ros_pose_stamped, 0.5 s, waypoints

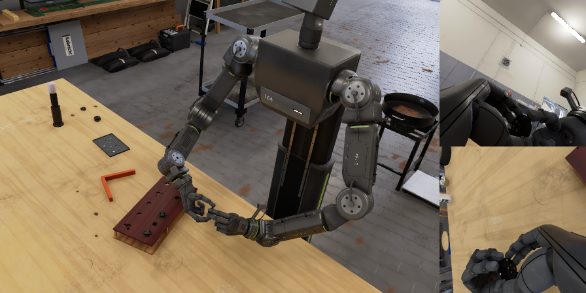R 438 -5 901, -35 94 -5, 55 16 -82, 29, tips 12 18 105, 20 59 105, 5 59 105, -8 34 55, -18 33 50. L 440 7 904, 38 -93 1, -71 -30 -64, 26, tips 13 -12 105, 20 -52 106, 5 -51 106, -8 -35 50, -18 -34 45. Base. Camera 1133 597 1787, -63 -53 -57, -68 73 8
right_pose: {position: {x: 0.4381, y: -0.0051, z: 0.9012}, orientation: {x: -0.641, y: -0.335, z: -0.088, w: 0.685}}
right_gripper: {position: 0.0287}
right_thumb: {thumb_x: 0.0125, thumb_y: 0.0180, thumb_z: 0.1050}
right_index: {index_x: 0.0197, index_y: 0.0595, index_z: 0.1053}
right_middle: {middle_x: 0.0052, middle_y: 0.0590, middle_z: 0.1052}
right_ring: {ring_x: -0.0080, ring_y: 0.0340, ring_z: 0.0552}
right_little: {little_x: -0.0181, little_y: 0.0327, little_z: 0.0496}
left_pose: {position: {x: 0.4403, y: 0.0071, z: 0.9044}, orientation: {x: 0.416, y: -0.568, z: 0.689, w: 0.173}}
left_gripper: {position: 0.0263}
left_thumb: {thumb_x: 0.0133, thumb_y: -0.0125, thumb_z: 0.1047}
left_index: {index_x: 0.0203, index_y: -0.0519, index_z: 0.1056}
left_middle: {middle_x: 0.0049, middle_y: -0.0508, middle_z: 0.1058}
left_ring: {ring_x: -0.0083, ring_y: -0.0353, ring_z: 0.0504}
left_little: {little_x: -0.0182, little_y: -0.0340, little_z: 0.0455}
base: {forward: 0.0000, left: 0.0000, turn_left: 0.000}

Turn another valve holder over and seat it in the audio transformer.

right_pose: {position: {x: 0.4380, y: -0.0051, z: 0.9013}, orientation: {x: -0.640, y: -0.334, z: -0.087, w: 0.686}}
right_gripper: {position: 0.0251}
right_thumb: {thumb_x: 0.0125, thumb_y: 0.0211, thumb_z: 0.1043}
right_index: {index_x: 0.0194, index_y: 0.0589, index_z: 0.1050}
right_middle: {middle_x: 0.0052, middle_y: 0.0582, middle_z: 0.1047}
right_ring: {ring_x: -0.0080, ring_y: 0.0343, ring_z: 0.0545}
right_little: {little_x: -0.0178, little_y: 0.0329, little_z: 0.0495}
left_pose: {position: {x: 0.4403, y: 0.0069, z: 0.9045}, orientation: {x: 0.416, y: -0.568, z: 0.689, w: 0.173}}
left_gripper: {position: 0.0116}
left_thumb: {thumb_x: 0.0133, thumb_y: -0.0194, thumb_z: 0.1047}
left_index: {index_x: 0.0192, index_y: -0.0483, index_z: 0.1045}
left_middle: {middle_x: 0.0048, middle_y: -0.0475, middle_z: 0.1045}
left_ring: {ring_x: -0.0083, ring_y: -0.0353, ring_z: 0.0505}
left_little: {little_x: -0.0179, little_y: -0.0339, little_z: 0.0448}
